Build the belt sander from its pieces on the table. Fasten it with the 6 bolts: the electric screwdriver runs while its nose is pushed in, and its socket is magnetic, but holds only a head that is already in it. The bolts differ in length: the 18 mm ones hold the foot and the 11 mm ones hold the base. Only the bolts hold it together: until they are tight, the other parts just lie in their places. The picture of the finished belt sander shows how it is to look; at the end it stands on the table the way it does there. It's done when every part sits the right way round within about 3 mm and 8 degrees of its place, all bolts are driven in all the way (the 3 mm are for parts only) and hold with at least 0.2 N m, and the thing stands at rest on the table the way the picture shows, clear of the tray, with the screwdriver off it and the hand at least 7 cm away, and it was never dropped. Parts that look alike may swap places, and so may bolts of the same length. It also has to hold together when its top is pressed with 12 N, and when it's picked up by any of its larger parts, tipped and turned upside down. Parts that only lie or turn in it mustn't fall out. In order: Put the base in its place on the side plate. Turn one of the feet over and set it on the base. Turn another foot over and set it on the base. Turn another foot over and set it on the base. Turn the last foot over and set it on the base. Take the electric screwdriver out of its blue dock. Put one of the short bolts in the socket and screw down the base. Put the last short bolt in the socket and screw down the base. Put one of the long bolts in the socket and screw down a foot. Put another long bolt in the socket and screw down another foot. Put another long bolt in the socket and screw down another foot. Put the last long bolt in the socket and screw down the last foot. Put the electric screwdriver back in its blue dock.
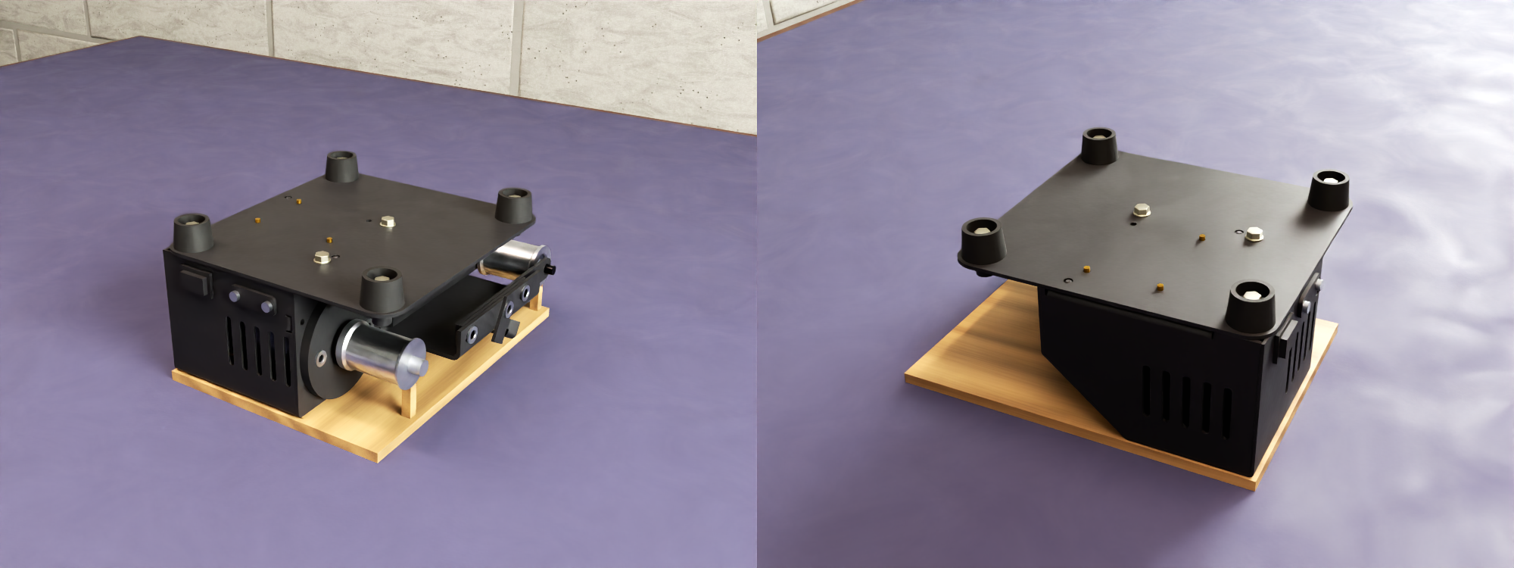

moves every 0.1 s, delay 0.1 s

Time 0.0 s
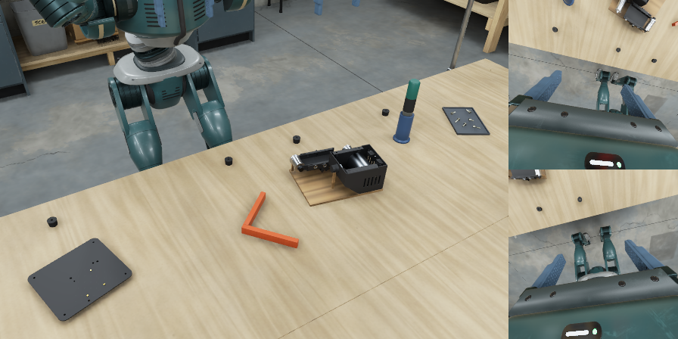C539 R459604522501600500413501450110e398584493 L552610552501600501413501450110e546562626

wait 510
L502498501499500500500
L504497503497500500500
L505495504496499500500
L506494505495499500500
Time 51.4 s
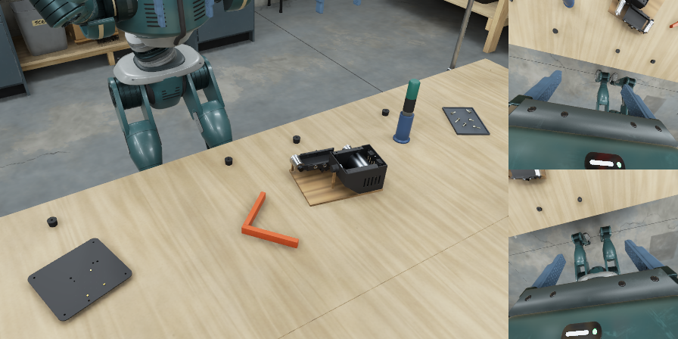C539 R459604522501600500413501450110e398584493 L553609553501600497414499450110e546563629

L508493506493499500500
L509492508492499500500
L510491509491499501500
L511490509489499501500
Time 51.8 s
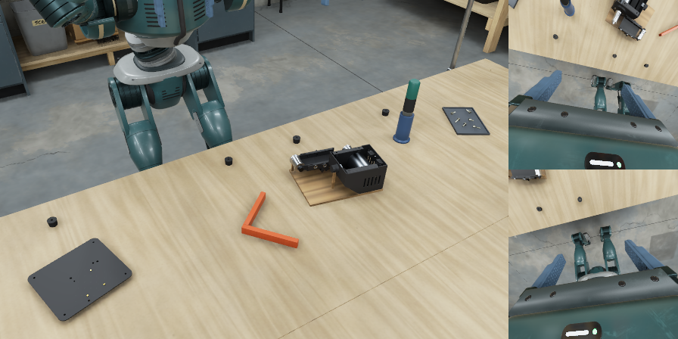C539 R459604522501600500413501450110e398584493 L557605556501599485414493449110e548567637

L512489510488498500500
L513489511487498500500
L512490511486499501500
L512490511485500501500
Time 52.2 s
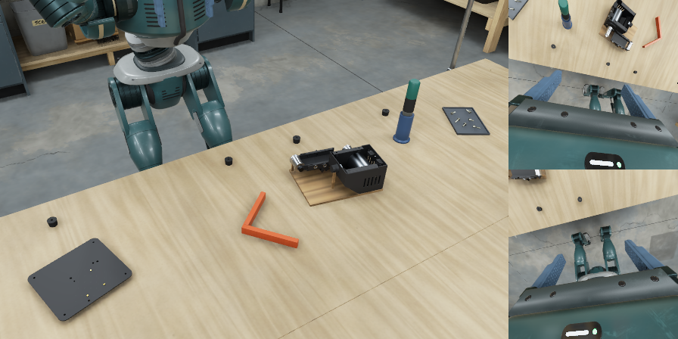C539 R459604522501600500413501450110e398584493 L562600560500594466416482450110e551577648

L512489510484500500500
L511489509482500500500
L510490508481500501500
L509490507481500501500
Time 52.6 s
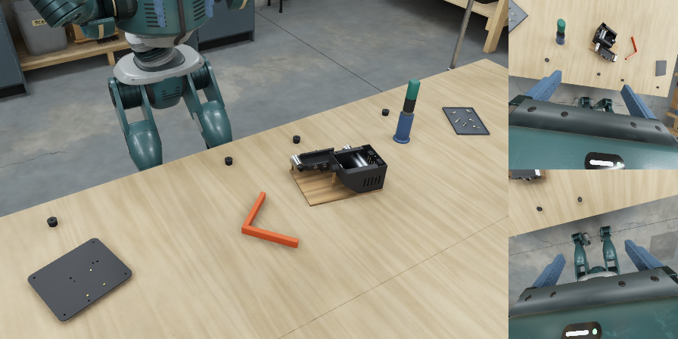C539 R459604522501600500413501450110e398584493 L567596564499582442416468456110e553594656

L507490504480501500500
L505489502479501500500
L504489499478502500500e504550492
L502489495478502501500e505550483
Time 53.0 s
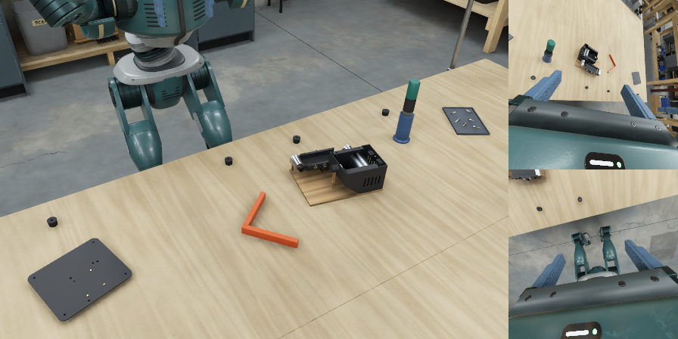C539 R459604522501600500413501450110e398583493 L570591565498559420415456470110e555615656

L499492487480503502500e505548475
L495503476485504505500e504542468
L491517464494504508500e503531466
L488532459504504509500e503517473
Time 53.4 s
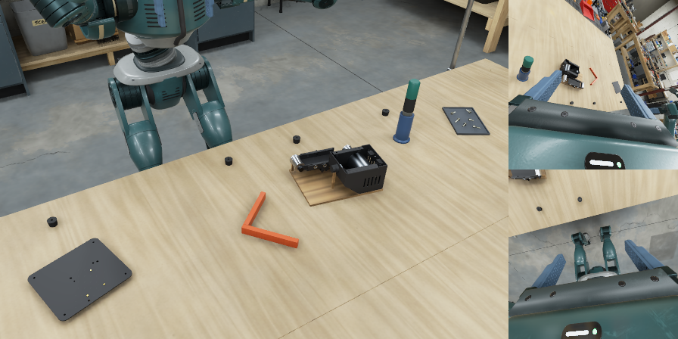C539 R459604522501600500413501450110e398583493 L568592555489540409418445485110e557633643

L487542462511503508500e503506482
L487547468515502508500
L485550471516502507500
L483552474516503506500
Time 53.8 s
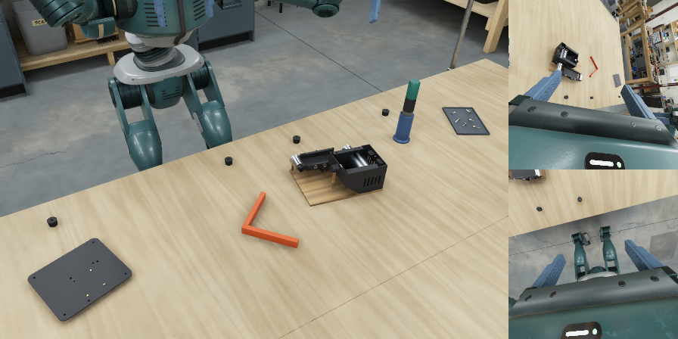C539 R459604522501600500413501450110e398583493 L561612540480556419424439477110e558634636

L480553475516505505500e502504482
L475551476515507503500
L469548476514509500500e501506474
L463545476514512499500
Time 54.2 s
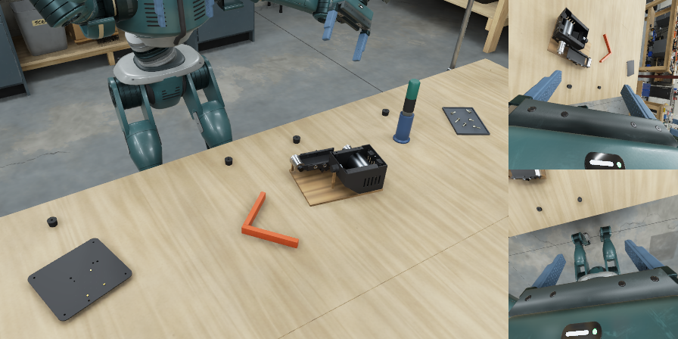C539 R459604522501600500413500450110e398584493 L550634529470571437424443471110e559637626

L458540477513514497500e498506464
L455536478512516495500e497503463
L454532481511518493500
L455528484510518492500e494500460
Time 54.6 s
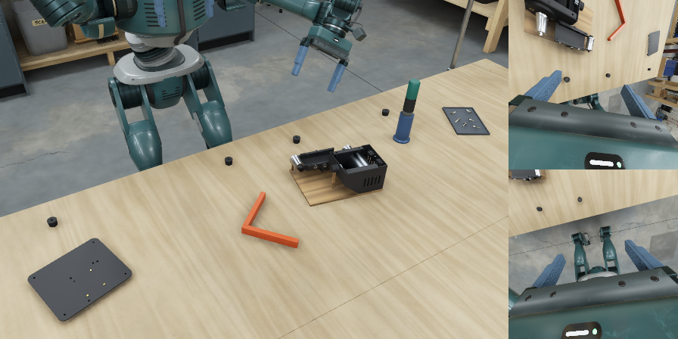C539 R459604522501600500413501450110e398583493 L531650520464584459414453481110e557639609

L457525487509517491500e493495463
L461522490508517489500
L464519493507517489500e491493466
L469517495507515489500
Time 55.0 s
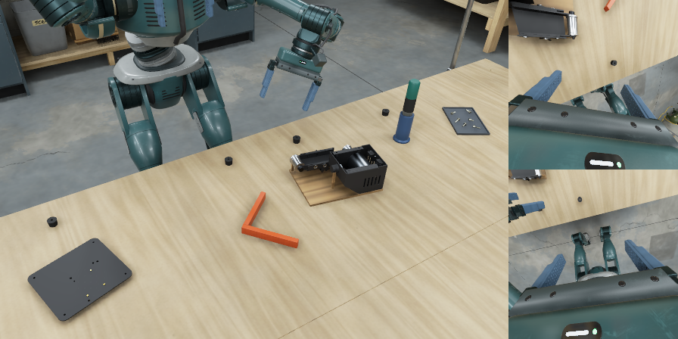C539 R459604522501600500413501450110e398584493 L513660516470593479405469499110e553637593

L474515497506513488500e491490471
L478513498506513488500
L482511499505512489500e490489477
L485509499504510490500
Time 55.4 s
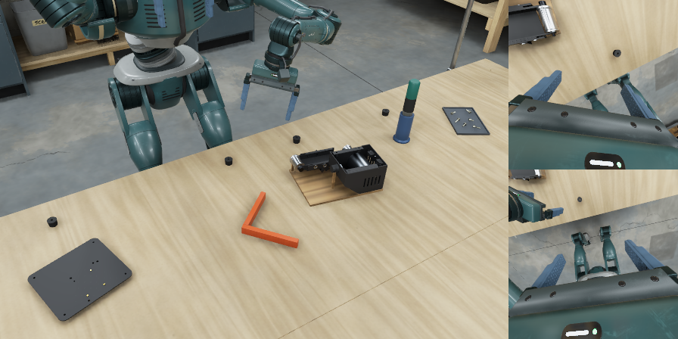C539 R459604522501600500413501450110e398584493 L504666515484598492402485516110e549633582

L488508500503508490500e492490483
L491507500503507492500
L493504500503506493500
L495503500502505494500e495493490
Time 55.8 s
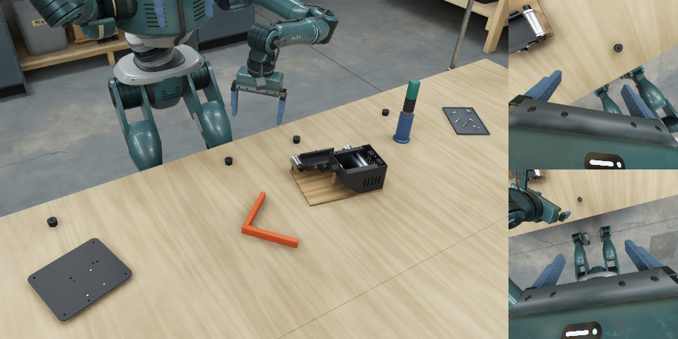C539 R459604522501600500413501450110e398584493 L500669515497600498404497527110e545630575

L497502500501504496500
L498502500501502497500
hold
hold
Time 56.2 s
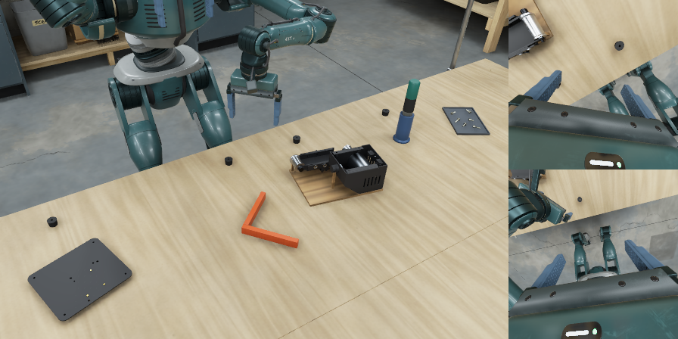C539 R459604522501600500413501450110e398584493 L499670515502600500405502530110e544628573

hold
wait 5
B501496501
B501491503
B502484506
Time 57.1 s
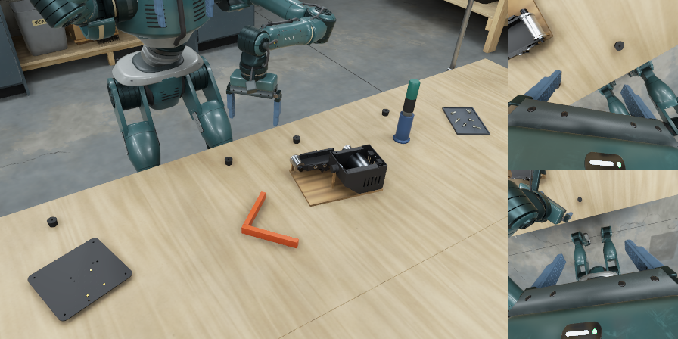C539 R459604521501600500413500450110e398584492 L498670515501600500405501530110e543628573

B503479508
B504474509
B505470510
B505467512
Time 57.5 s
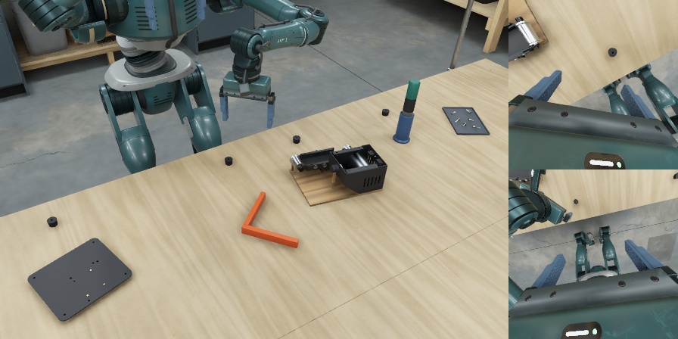C539 R453604516501600500415500448110e392584484 L493670510501600500404501527110e535628569

B505465513
B505465513
B506466512
B505468511
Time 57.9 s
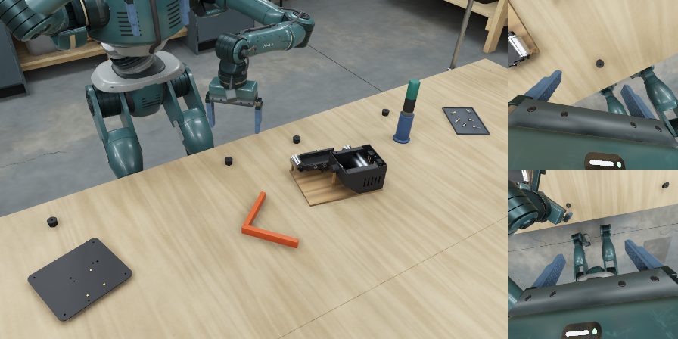C539 R444604507501600500417501445110e385584473 L484670503501600500403501524110e524628563

B505470511
B504473510
B503478508
B502484506
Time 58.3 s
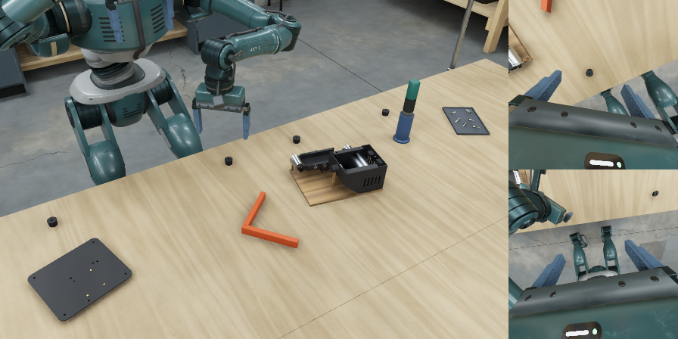C539 R437604500501600500419501442110e379584464 L477670497501600500402501521110e516628559

B502490504
hold
B500497501
B500492502
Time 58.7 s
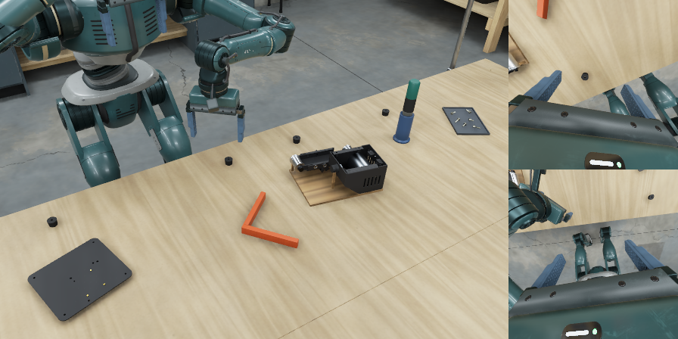C539 R435604497501600500419501441110e378584462 L476670495501600500402501520110e514628557

B500485505
B501479507
B501474509
B502470511
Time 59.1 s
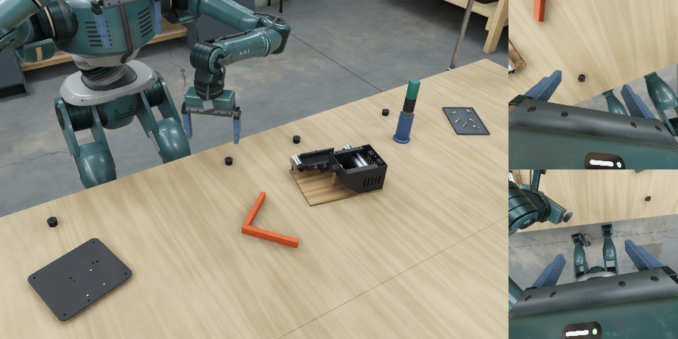C539 R431604494501600500420500440110e374584457 L471670492501600500402501518110e508628555

B502467512
B502465512
B501465512
B501466512
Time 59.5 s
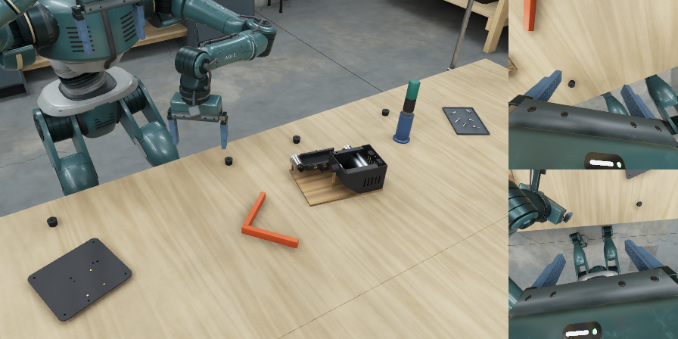C539 R423604486501600500422501437110e367584446 L463670485501600500401501515110e497628549

B502467512
B502469511
B501473509
B501478508
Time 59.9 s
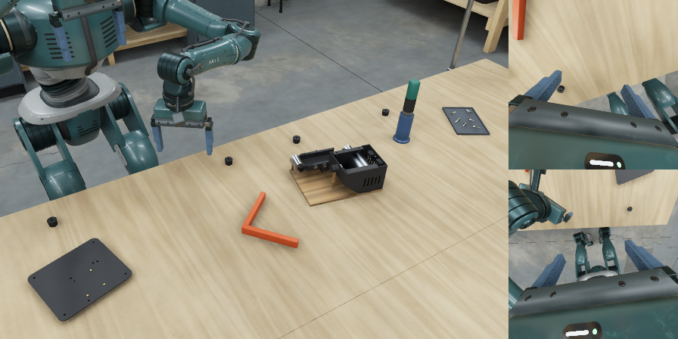C539 R415604478501600500425501434110e360584437 L455670479501600500401501511110e488628544

B501483506
B501489504
B500495502
B500496501
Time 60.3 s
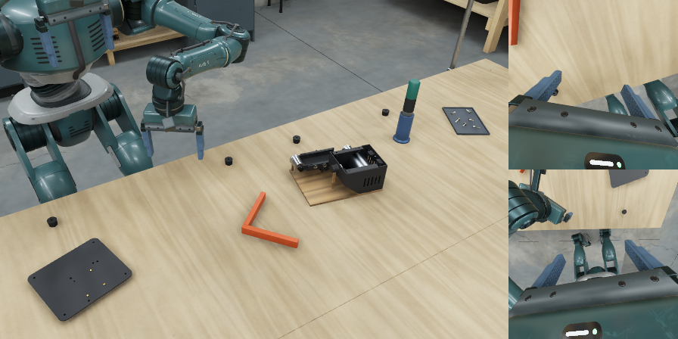C539 R411604474501600500426501433110e358584433 L452670476502600500400502510110e484628542

B499493502
B499487505
B499480507
B499475509
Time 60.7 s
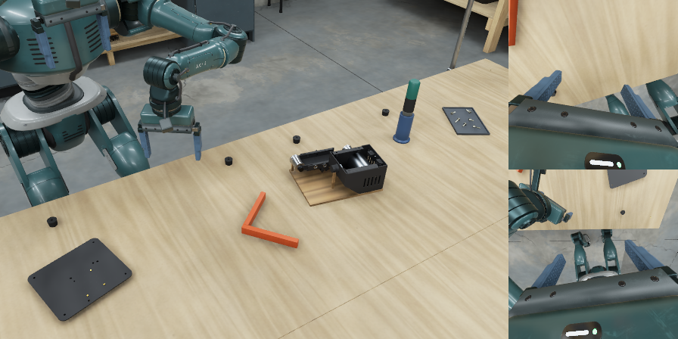C539 R409604472501600500426500432110e356584430 L449670474501600500400501509110e480628540

B498471511
B498468512
B498466512
B498464513
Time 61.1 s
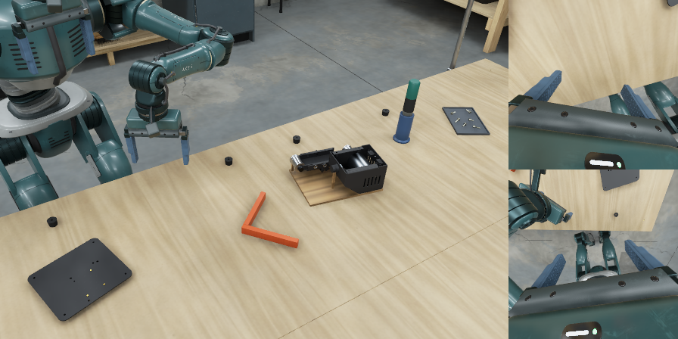C539 R402604466501600500429500430110e349584421 L442670469501600500400501505110e470628536

B498465513
B498466512
B499469511
B499472510
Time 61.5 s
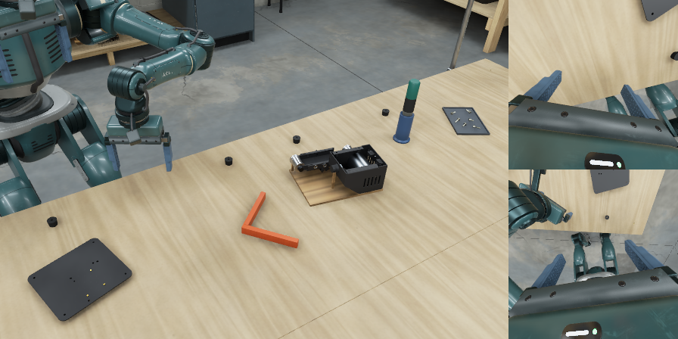C539 R393604457501600500431501427110e342584411 L433670462501600500400501502110e458628530

B499477509
B499482507
B499487505
B499493502
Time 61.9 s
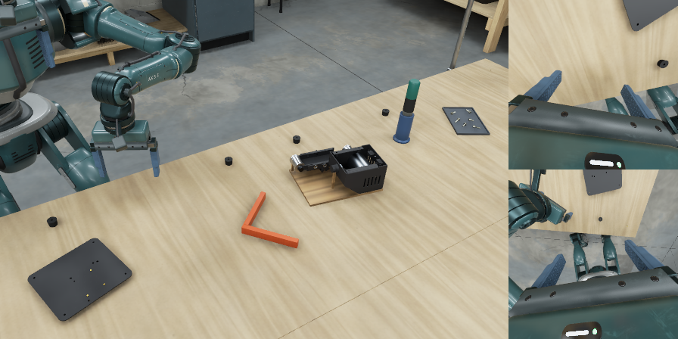C539 R388604452501600500433501426110e339584405 L427670458502600500400502499110e452628527

hold
hold
hold
hold
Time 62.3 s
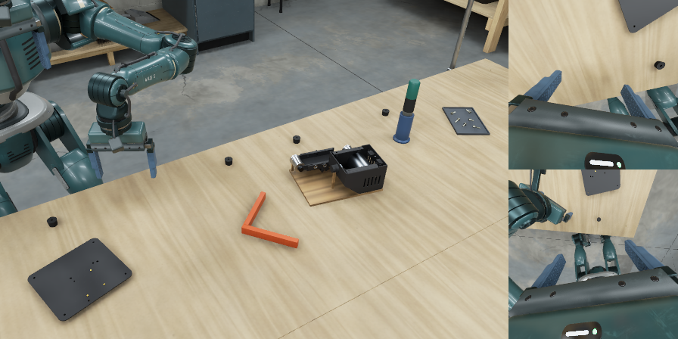C539 R387604452501600500433501426110e338584405 L427670457501600500400501499110e452628527

hold
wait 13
R500501499500501500500
R501503497500504500500e496498499
R502507495500510500500e491494498
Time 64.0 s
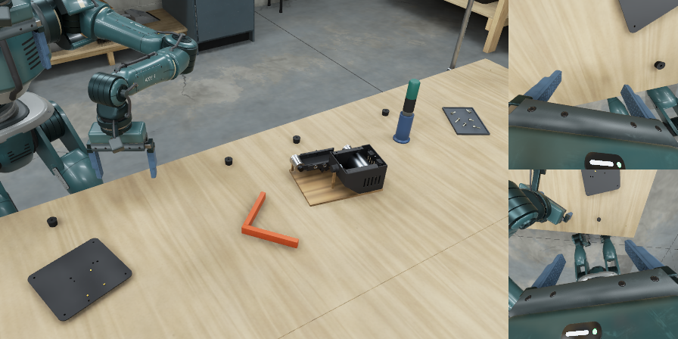C539 R387604451501600500432501426110e338584405 L427670457501600500400501499110e452628527

R503511491500517500500e485490497
R504515487500523500500e480485498
R506519481500531500500e478486498
R507522477500536500500 L499500499
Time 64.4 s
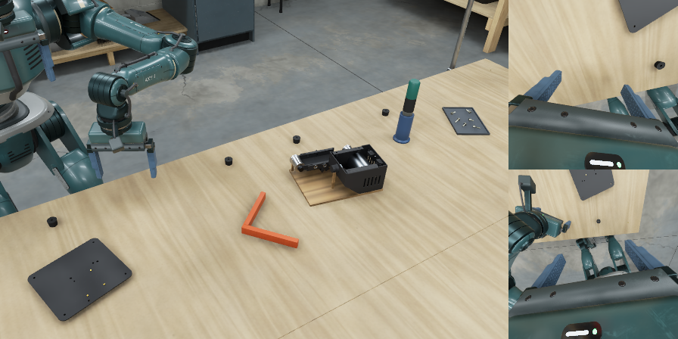C539 R389610447500600500414500449110e330578404 L427670457501600500400501499110e452628527

R508524476500538500500 L497501496
R508526475500540499500e491505493 L494502492
R507526475500541499500 L489504486
R507525476499540500500 L484505480
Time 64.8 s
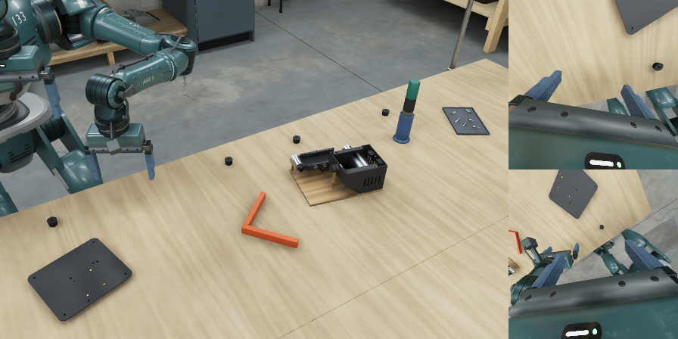C539 R393620436501600500400501506110e326580401 L425670455501600500400501499110e450628523

R508526476500540500500 L480505474
R508525476500541500500 L478505470
R507525476500541500500 L478509470500501500500
R507525477499540500500e498505498 L480512474
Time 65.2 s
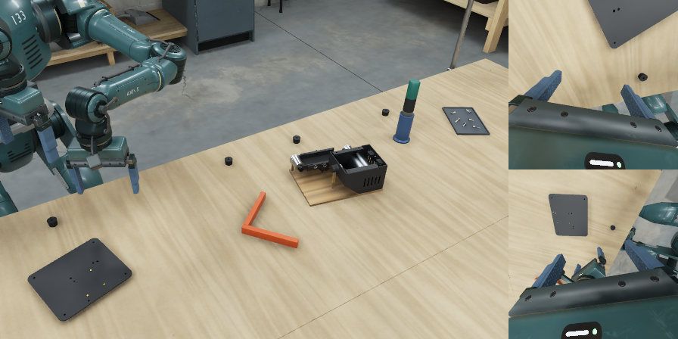C539 R396631425500600500422500562110e325585399 L416673443501600500400501499110e442629510

R507525477499540499500 L485512481
R507525477500540499500 L490511487
R507526475500540500500 L495509492
R507526475500540500500 L499507497
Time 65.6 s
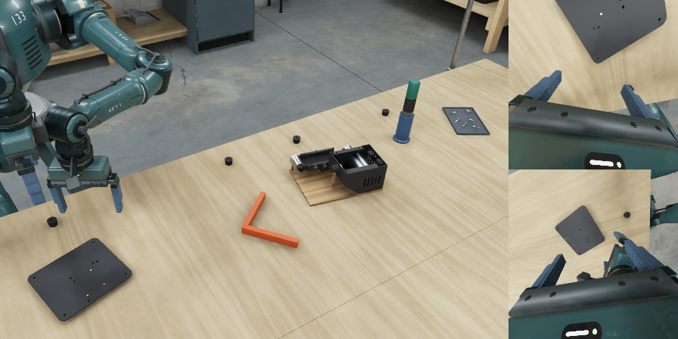C539 R399643414500600500471500596110e325588398 L410678436501600501400501500110e437631504

R508526476499541500500 L500504499
R507527475499541500500
R507524476499540499500
R507523475499540500500
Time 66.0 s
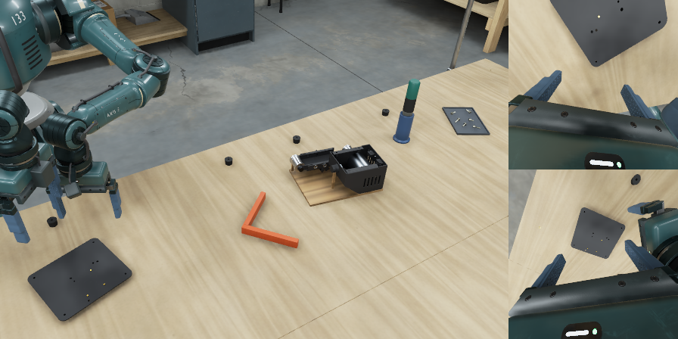C539 R402654403499600500531500595110e327593397 L410680435501600500400501500110e437632504

R508523473500540500500
R508523472500541500500
R508522472499540499500
R508521473499539500500
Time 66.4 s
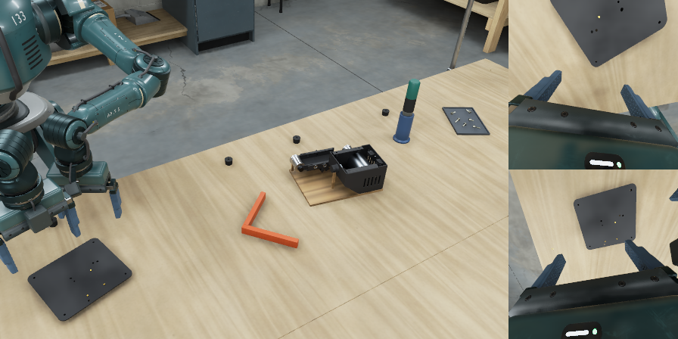C539 R405664391499600501580501560110e332598398 L410680435501600500400501500110e437632504

R507522475500536500500
R506521478500530500500
R504519483499523500500
R504516487499517499500
